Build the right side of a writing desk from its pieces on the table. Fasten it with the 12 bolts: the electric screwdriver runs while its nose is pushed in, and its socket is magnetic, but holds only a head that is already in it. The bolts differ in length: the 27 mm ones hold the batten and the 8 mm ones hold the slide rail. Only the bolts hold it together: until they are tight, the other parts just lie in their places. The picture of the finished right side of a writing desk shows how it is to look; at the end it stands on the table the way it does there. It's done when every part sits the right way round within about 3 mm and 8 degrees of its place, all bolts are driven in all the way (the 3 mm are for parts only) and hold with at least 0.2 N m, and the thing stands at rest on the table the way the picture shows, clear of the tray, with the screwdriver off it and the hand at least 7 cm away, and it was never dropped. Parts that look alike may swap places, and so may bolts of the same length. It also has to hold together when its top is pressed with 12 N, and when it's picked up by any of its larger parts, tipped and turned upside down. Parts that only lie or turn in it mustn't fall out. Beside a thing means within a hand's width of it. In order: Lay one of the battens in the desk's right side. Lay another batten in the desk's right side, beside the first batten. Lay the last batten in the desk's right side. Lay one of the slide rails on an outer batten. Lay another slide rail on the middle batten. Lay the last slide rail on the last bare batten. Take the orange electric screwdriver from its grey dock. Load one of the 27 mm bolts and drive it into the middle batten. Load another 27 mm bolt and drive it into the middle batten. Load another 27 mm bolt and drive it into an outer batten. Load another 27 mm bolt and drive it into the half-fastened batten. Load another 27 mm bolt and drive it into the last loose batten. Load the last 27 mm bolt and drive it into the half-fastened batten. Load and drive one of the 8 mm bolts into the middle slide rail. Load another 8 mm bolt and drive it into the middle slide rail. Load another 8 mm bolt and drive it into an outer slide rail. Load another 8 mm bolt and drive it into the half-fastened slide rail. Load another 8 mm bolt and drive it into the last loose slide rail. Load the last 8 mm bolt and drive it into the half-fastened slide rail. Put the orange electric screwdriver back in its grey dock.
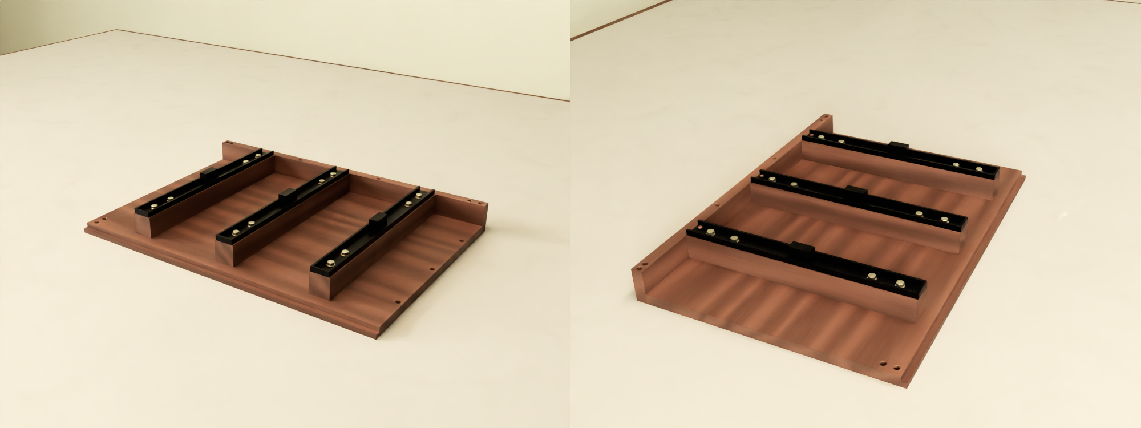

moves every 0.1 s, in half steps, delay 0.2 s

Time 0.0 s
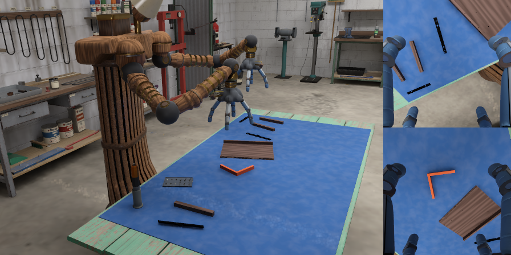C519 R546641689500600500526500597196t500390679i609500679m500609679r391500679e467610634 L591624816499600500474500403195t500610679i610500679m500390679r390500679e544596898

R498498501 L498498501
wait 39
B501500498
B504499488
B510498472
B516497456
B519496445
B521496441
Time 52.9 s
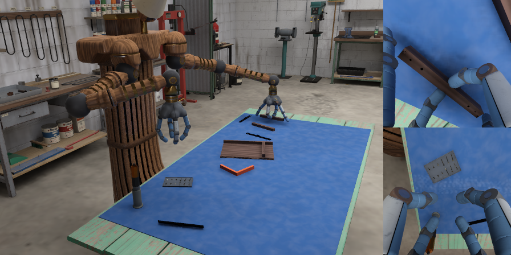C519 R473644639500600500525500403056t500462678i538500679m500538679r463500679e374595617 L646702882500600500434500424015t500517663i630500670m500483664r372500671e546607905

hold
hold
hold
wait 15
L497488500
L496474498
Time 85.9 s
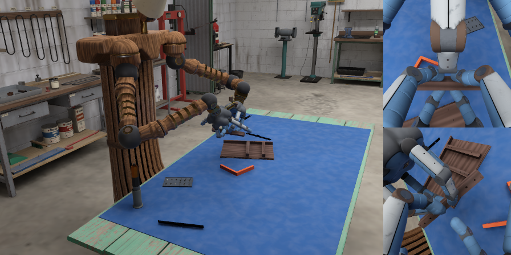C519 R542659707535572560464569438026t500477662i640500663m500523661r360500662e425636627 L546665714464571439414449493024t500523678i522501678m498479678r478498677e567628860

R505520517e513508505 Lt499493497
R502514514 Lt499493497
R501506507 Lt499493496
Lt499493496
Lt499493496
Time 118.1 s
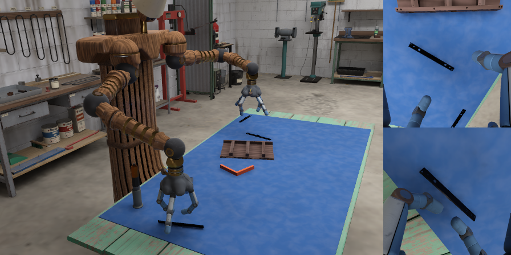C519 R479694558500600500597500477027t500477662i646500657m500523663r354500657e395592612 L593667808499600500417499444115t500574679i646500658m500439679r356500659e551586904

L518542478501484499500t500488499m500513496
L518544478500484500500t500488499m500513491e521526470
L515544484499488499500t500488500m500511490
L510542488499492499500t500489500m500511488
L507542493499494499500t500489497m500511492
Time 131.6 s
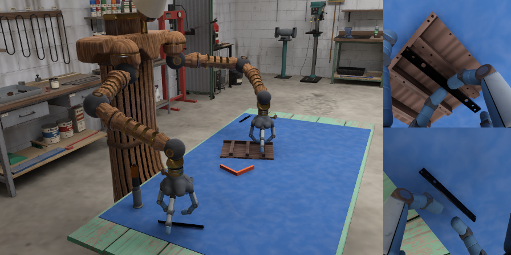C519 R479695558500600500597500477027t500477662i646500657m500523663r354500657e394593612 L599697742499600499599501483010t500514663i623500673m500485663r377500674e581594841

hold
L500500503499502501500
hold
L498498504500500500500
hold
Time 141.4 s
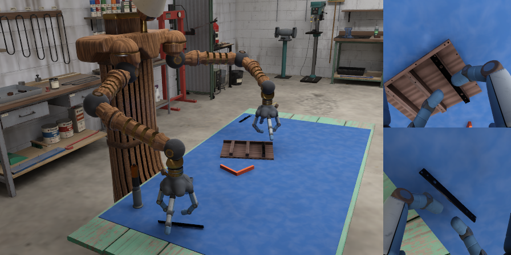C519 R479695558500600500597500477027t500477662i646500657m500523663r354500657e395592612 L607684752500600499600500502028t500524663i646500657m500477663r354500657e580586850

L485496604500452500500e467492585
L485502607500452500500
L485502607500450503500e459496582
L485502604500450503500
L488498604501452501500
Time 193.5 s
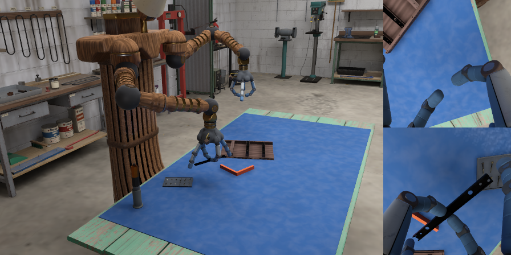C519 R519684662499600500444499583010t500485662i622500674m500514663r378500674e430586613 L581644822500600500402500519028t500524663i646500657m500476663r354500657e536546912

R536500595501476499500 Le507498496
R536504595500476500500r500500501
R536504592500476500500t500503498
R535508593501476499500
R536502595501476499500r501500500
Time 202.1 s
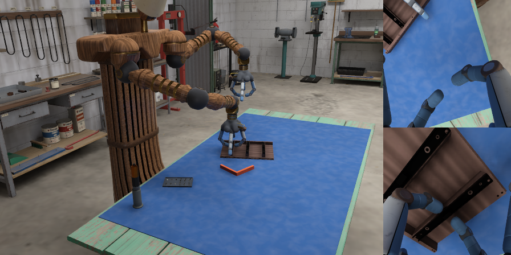C519 R555704750500600500402500519028t500476663i646500658m500524663r356500660e502604665 L581644822500600500402500519028t500524663i646500657m500476663r354500657e536547912

R501470499
R513464496i502500498e508476503
R527460494i503500497r498500498
R527464494i503500497
R517476495i505500496
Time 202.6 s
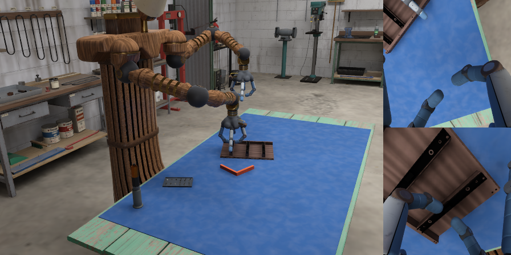C519 R557697750500600500402500519028t500476663i642500661m500524663r356500659e503599664 L581644822500600500402500519028t500524663i646500657m500476663r354500657e536547912

R507488496i503500497
hold
Ri504500496
Ri505500496
hold
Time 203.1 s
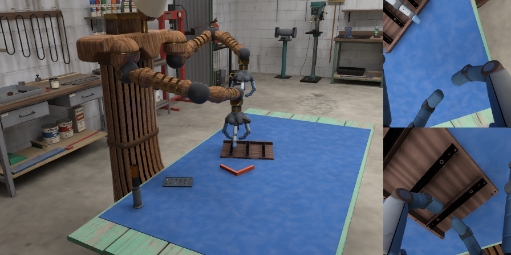C519 R561691749500600500402500519028t500476663i642500661m500524663r356500659e504596665 L581644822500600500402500519028t500524663i646500657m500476663r354500657e536547912

hold
hold
hold
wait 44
R497486500
R497472500
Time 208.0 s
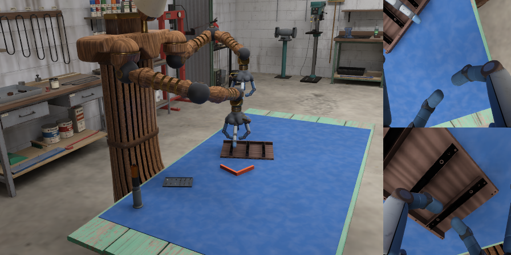C519 R561691749500600500402500519028t500476663i646500657m500524663r356500659e504596665 L581644822500600500402500519028t500524663i646500657m500476663r354500657e536547912

R497450500
R497430500e503460497
R500414497
R499406496
R496400498e502448496
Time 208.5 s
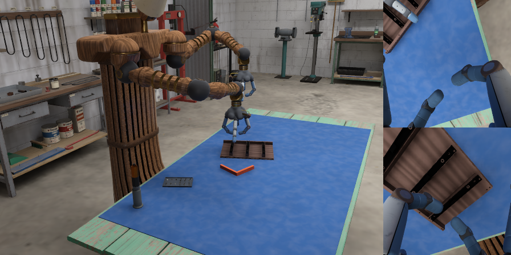C519 R561683749500600500402500519028t500476663i646500657m500524663r356500659e504591663 L581644822500600500402500519028t500524663i646500657m500476663r354500657e536547912

R497398503
R500400503e503448506
R500406500 Le506502497
R497426500
R497450500
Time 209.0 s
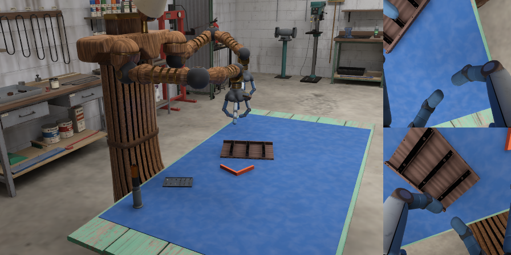C519 R562654749501600500402501519028t500476663i646500657m500524663r356500659e503576662 L581644822500600500402500519028t500524663i646500657m500476663r354500657e535548912

R496480498
R497490497
hold
hold
hold
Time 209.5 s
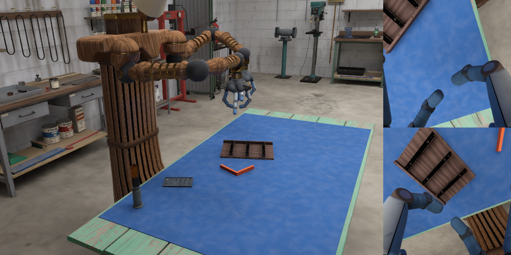C519 R562642749500600500402500519028t500476663i646500657m500524663r356500659e503569662 L581644822500600500402500519028t500524663i646500657m500476663r354500657e536547912

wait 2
R497498500 B500498500
B500490500
B500478500
B500465500
B500454500
B500446501
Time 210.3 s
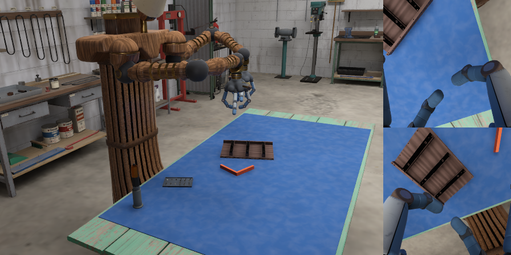C519 R560642747500600500402500519028t500476663i646500657m500524663r356500659e500569658 L580645820499600500402499519028t500524663i646500657m500476663r354500657e534547908

B501441501
B501439501
B500440501
B500444501
B500450500
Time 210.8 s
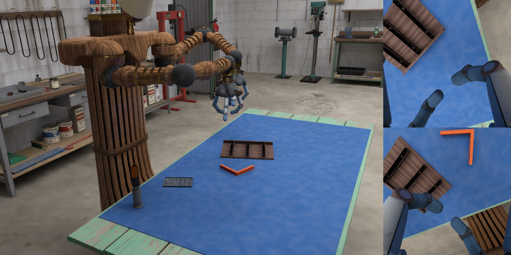C519 R544642719500600500402500519028t500476663i646500657m500524663r356500659e486569632 L564644792500600500402500518028t500524663i646500657m500476663r354500657e518547882

B500459500
B500469500
B500482500
hold
hold
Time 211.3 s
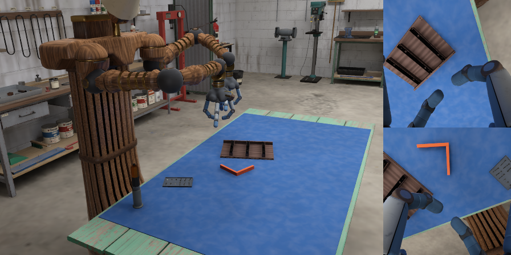C519 R531642697500600501402500519028t500476663i646500657m500524663r356500659e473569610 L550644770500600500402500518028t500524663i646500657m500476663r354500657e505547861

hold
hold
hold
hold
hold
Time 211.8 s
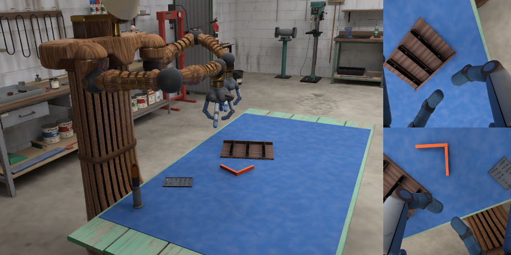C519 R531642697500600500402500519028t500476663i646500657m500524663r356500659e473569609 L550644770499600500402499518028t500524663i646500657m500476663r354500657e504547860

hold
hold
hold
hold
hold
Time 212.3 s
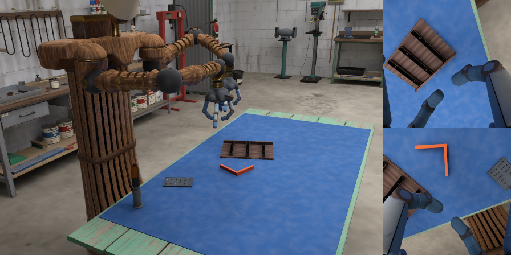C519 R530642696500600500402500519028t500476663i646500657m500524663r356500659e472569609 L550644769500600500402500518028t500524663i646500657m500476663r354500657e504547859

hold
hold
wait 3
Lt500502502i499500501m500497502r501500501
Lt500519512i491500507m500481512r509500507
Lt500547519i478500515m500455519r521500515
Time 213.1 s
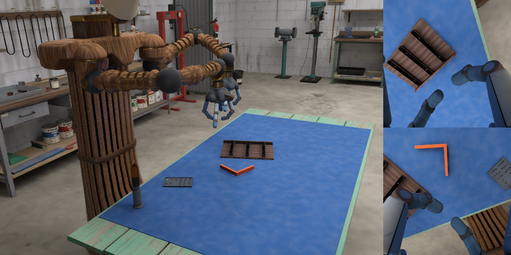C519 R530642696500600500402500519028t500476663i646500657m500524663r356500659e472569609 L550644769500600500402500518028t500524663i646500657m500476663r354500657e504547859

Lt500564515i470500518m500434515r530500518
Lt500559503i474500513m500438504r527500514
Lt500538497i484500507m501460497
Lt500519496m501479496
Lm500491498
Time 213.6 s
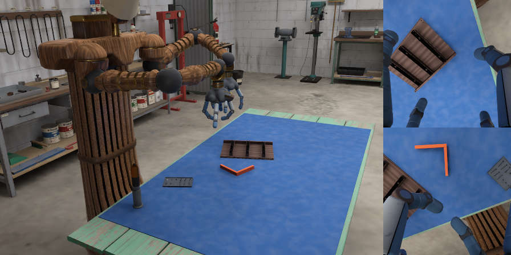C519 R530642696500600500402500519028t500476663i646500657m500524663r356500659e472569609 L550644769500600500402500518140t500581683i621500674m499421684r379500674e504547859

hold
hold
hold
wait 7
R492498491500502500500 L492498491500502500500t500494500i494500500m500504499r506500500
R478498476500506500500 L481498474500504500500t500488500i488500500m500510499r511500500
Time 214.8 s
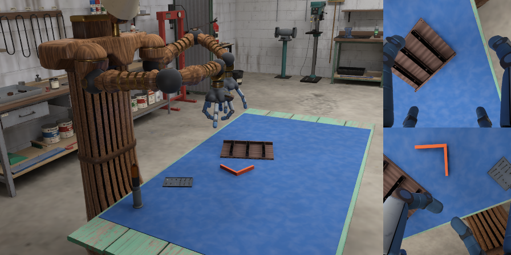C519 R530642696500600500402500519028t500476663i646500657m500524663r356500659e472569609 L550644769500600500402500518195t500610679i610500678m500391679r390500679e504547859

R468500459500510500500 L471498456500506500500t500488500i488500500m500511500r512500500
R461500446500512500500e465498453 L462498448500510500500t500491500i488500500m500512500r512500500
R454498436500514500500 L453496437500512500500t500495500i488500500m500512500r512500500e540494463
R446494424500518500500 L446494427500514500500t500496500i488500500m500511500r512500500
R441494416500520500500 L441492418500516500500t500495500i488500500m500512500r512500500
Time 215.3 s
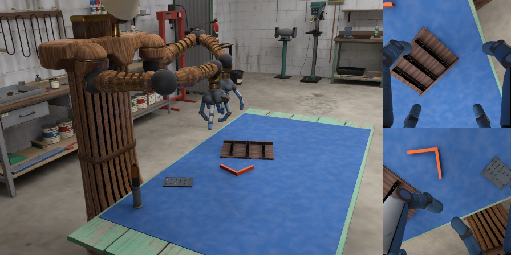C519 R526642690500600500403500524028t500476663i646500657m500524663r356500659e467569601 L546644763499600500402499522176t500597679i598500679m500402679r402500679e509548856

R437500414501520501500e428500431 L440494417500516500500t500493500i488500500m500512500r512500500e558498436
R435502415500522503500 L441494416500516500500t500492500i488500500m500512500r512500500
R434500414499522501500e419498439 L440496414499516501500t500491500i488500500m500512500r512500500e561498419
R437498414499520501500 L438498413499518501500t500491500i488500500m500512500r512500500
R440496414500520503500e410496447 L438500413499518501500t500491500i488500500m500512500r512500500
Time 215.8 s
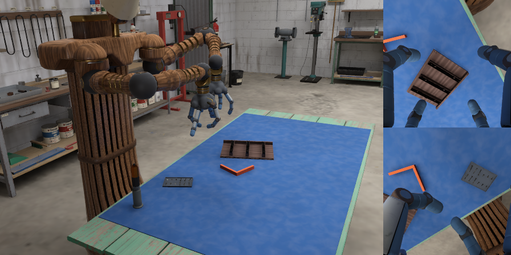C519 R509642666501600500410501543028t500476663i646500657m500524663r356500659e447567581 L529643739500600501407500537144t500586679i577500679m500422679r423500679e524545839

R441496413500520503500 L440500414499516501500t500490500i488500500m500512500r512500500e555504397
R437498414499520501500 L440496420499516501500t500491500i488500500m500512500r512500500
R433500415500522500500 L438492421497516500500t500489500i488500500m500512500r512500500
R430498418501522501500 L437492420497516500500t500488500i488500500m500512500r512500500e533502391
R431492417499520501500 L437492417500516500500t500488500i488500500m500512500r512500500
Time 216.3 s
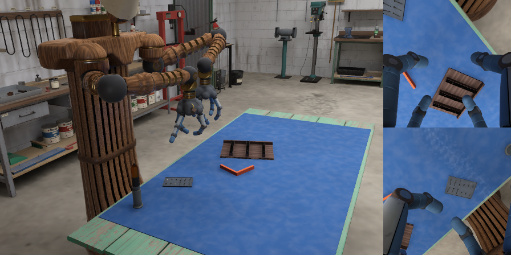C519 R492642641501600500420501560028t500476663i646500657m500524663r356500659e420566566 L513643715500600501414499552111t500571679i559500679m500440679r441500679e539544811

R434494417499520501500e395496480 L437496414500516500500t500488500i488500500m500512500r512500500
R438496418499520501500 L436500412499516501500t500488500i495500500m500506500r505500500e514510376
R442496417499520501500 L437500414499516501500t500488500i495500500m500505500r505500500
R441496418499522501500e400500497 L437498417499518501500t500488500m500503500e499510381
R438494418499522501500 L438496418497518500500t500496498i490500497m500510497r510500497
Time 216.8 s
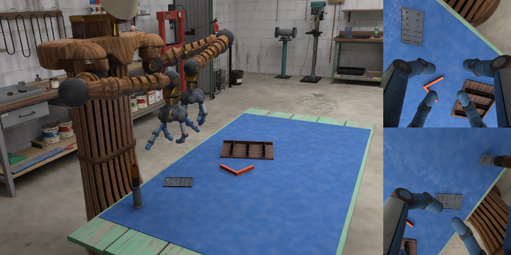C519 R474641618501600500434501575028t500476663i646500657m500524663r356500659e388566558 L496642691500600501423500564075t500552679i542500679m500457679r458500679e546544778

R435492418499520501500e402496509 L440496420497516500500t500490496i481500493m500520493r519500493
R440496417500520500500 L441496418499516501500t500488495i479500491m500522491r521500491
R443498414499520501500e416502515 L443496417499516501500t500491497i488500495m500512495r512500495e475510396
R441500416499522501500 L444496418497516500500t500505504i515500506m500484506r485500506
R440500420499522501500e426502520 L444498421497516500500
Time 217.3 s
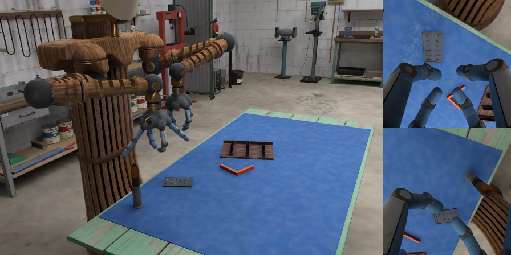C519 R457640594501600500451500587028t500476663i646500657m500524663r356500659e358567560 L479641667500600501435499576040t500535675i524500673m500476673r475500673e543547745

R438500421499520501500 L442500420497516500500i516500506
R438498421499520501500e435500524 L441498418497516500500e453516408
R440496420499522501500 L441496418499516499500
R440494417497522500500e448502523 L441494418497516500500
R440496417497520500500 L440494420497516500500
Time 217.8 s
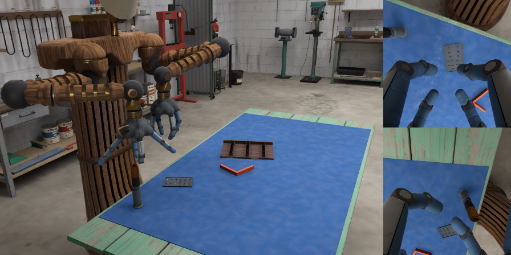C519 R440641570500600500469500595028t500476663i646500657m500524663r356500659e336567566 L463641643500600501447499585060t500540679i539500679m500461679r461500679e532550718

R438496418500520500500e461502520 L438496418497516500500e438516421
R441496418500522500500 L440494417497516500500
R440496417497522500500e474502516 L444494416497516500500e431518428
R437498417497520500500 L445496417497516500500
R438498418499520501500e484504509 L449504424497516500500e430522439
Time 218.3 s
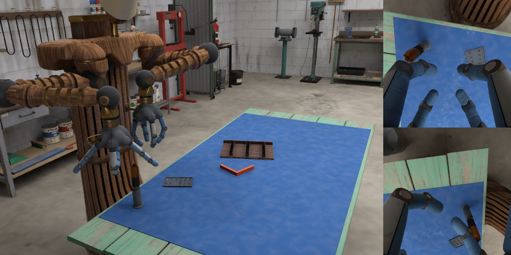C519 R425640548501600501488499599028t500476663i646500657m500524663r356500659e322568573 L447640622500600501460499592060t500540679i539500679m500460679r461500679e516555695

R440498420499522501500 L456518435497514500500
R445494426497520503500e496500504 L468526453497510500500
R454494436499516501500 L484532480e475524479
R462492448497512500500 L497524500
R468494456496512501500 L503510506
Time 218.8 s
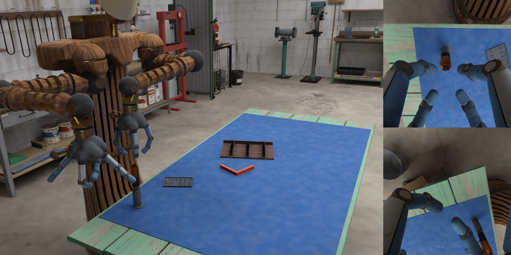C519 R408640524501600501508499600028t500476663i646500657m500524663r356500659e317568576 L433642600500600502474498596060t500540679i540500679m500460679r461500679e498561680

R476498471499508501500
R488496487
R497498500497502500500 L499498501
hold
R500496503
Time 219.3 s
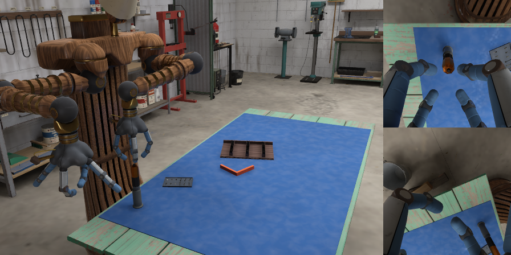C519 R399639511500600501518499598028t500476663i646500657m500524663r356500659e317568576 L432647599500600501474499597060t500540679i540500679m500460679r461500679e498563679

hold
hold
hold
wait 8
L500504506500496500500
L497518508500486500500
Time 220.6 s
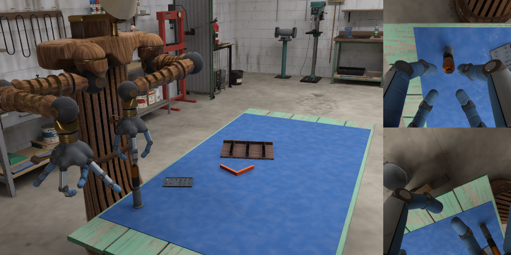C519 R399639511500600500519500598028t500476663i646500657m500524663r356500659e317568576 L432647599500600500474500597060t500540679i540500679m500460679r461500679e498563679

L497534511499478499500
L495550513499480499500e496524496
L495562510499486501500
L497568506
L500562503e492536491
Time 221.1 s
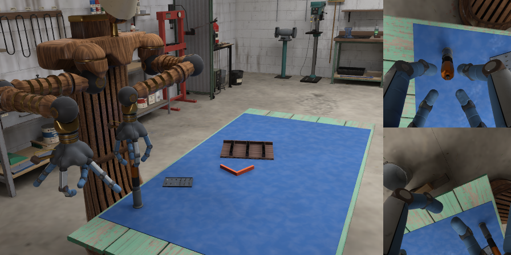C519 R399639511500600499519500598028t500476663i646500657m500524663r356500659e317569576 L432654600500600500462500592060t500540679i540500679m500460679r461500679e498566679

L500552503
L497538503
L496528504
L498516504
L500504503
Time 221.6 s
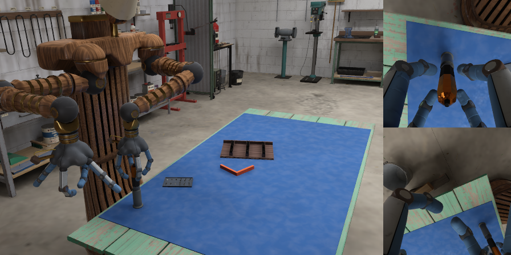C519 R399639511500600499519500598028t500476663i646500657m500524663r356500659e317569576 L431671600500600500459500591060t500540679i540500679m500460679r461500679e498575678

hold
Lt500496500i498500500m500503500r502500500
Lt500494500i495500500m500505500r505500500
Lt500494500i495500500m500506500r505500500
Lt500494500i495500500m500506500r505500500
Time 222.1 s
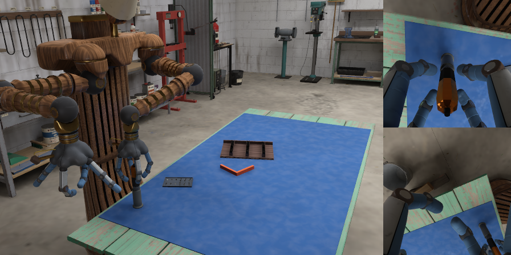C519 R399639511500600499519500598028t500476663i646500657m500524663r356500659e317569576 L431673601500600500459500591057t500538679i539500679m500461679r462500679e498576678

Lt500494500i495500500m500506500r505500500
Lt500494500i495500500m500506500r505500500
Lt500494500i495500500m500506500r506500500
Lt500494500i494500500m500506500r506500500
Lt500494500i494500500m500506500r506500500
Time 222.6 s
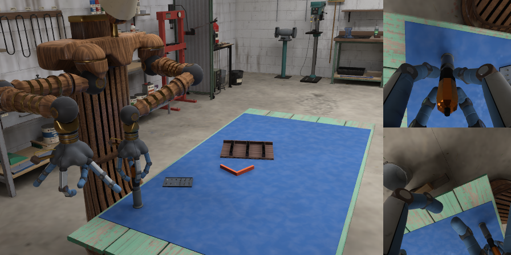C519 R399639511500600500519500598028t500476663i646500657m500524663r356500659e317569576 L431673601500600500459500591038t500528680i531500679m500470679r469500679e498576678

Lt500493500i494500500m500506500r506500500
Lt500499499i494500499m500502499r506500499
Li494500500r501500500
Lt500492497i493500497m500509496r507500497
Lt500482492i481500489m500522489r520500489
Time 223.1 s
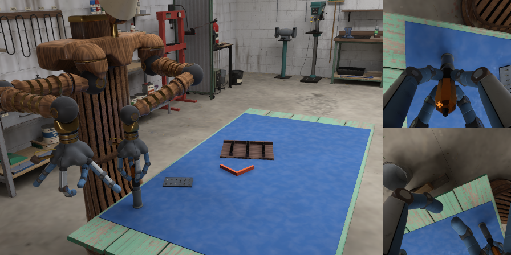C519 R399639511500600499519500598028t500476663i646500657m500524663r356500659e317569576 L431673601500600500459500591029t500523680i524500680m500475680r476500680e498576678

Lt500475486i470500480m500533480r532500479
Lt500473483i467500477m500537476r535501476
Lt500474484r534501477
hold
Lt500475485i468501479m500536477
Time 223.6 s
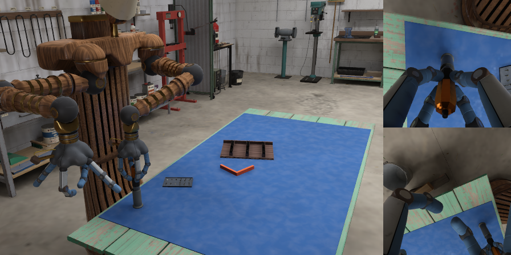C519 R399639511500600500519500598028t500476663i646500657m500524663r356500659e317569576 L431673601500600500459500591025t500520679i522499679m500476679r477499679e498576678

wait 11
L500490503
L500482503
L500466503i468501478e494480497
L501450504
L500434506
L500426506e496466501
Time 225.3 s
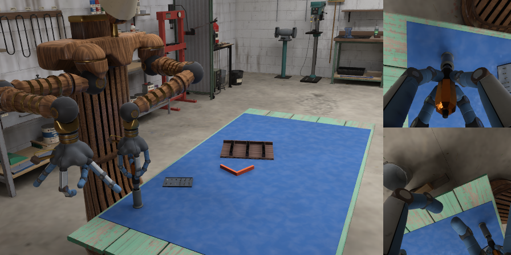C519 R399639511500600500519500598028t500476663i646500657m500524663r356500659e317569576 L431668600500600500459500591025t500520679i522499678m500476679r477499679e498574678

Re507500496 L499422501
L497422500
L497432500
L498456504
L500474503
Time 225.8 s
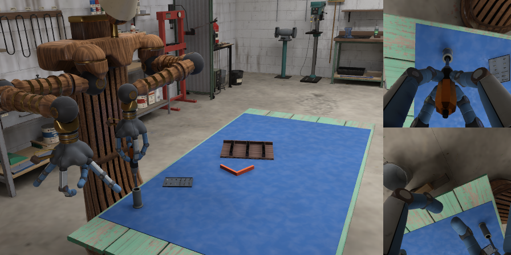C519 R399639511500600500519500598028t500476663i646500657m500524663r356500659e317568576 L431648601499600500459500591025t500520679i522499678m500476679r477499679e499563680

L500488503
hold
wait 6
Lt499476485i468502478
Lt499476485r534500477
Lt499475485m500537476
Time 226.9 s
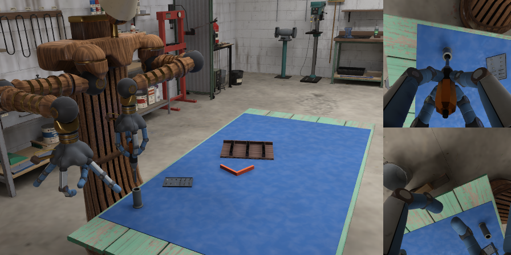C519 R399639511500600500519500598028t500476663i646500657m500524663r356500659e317568576 L431644601500600500459500591025t500520679i522499678m500476679r477499679e499561680

Lt499475485i468501478
Lt499475485m500536477
Lt499476485r534501477
Lt499476485
Lt499476485
R501498507t500504500m500496500r498500498 L504496507t499476485
R506502521500504500500t500510500m500490500 L513496520499506501500t499476485e518496511
R513506537500510500500t500502499i499500501m500496498r499500499 L527496535494512503500t499476485
R522512553500516500500t500507495i496500503m500488492r501500501 L543496547491516505500t499476485
